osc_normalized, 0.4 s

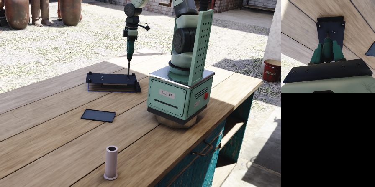R 405 -145 981, 0 0 -100, -76 65 0, 30. Camera -594 1245 1478, 50 -77 -40, -82 -57 8

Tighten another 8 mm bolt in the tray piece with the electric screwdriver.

[0.019, -0.001, -0.001, 0.000, 0.000, 0.000, 1.00]
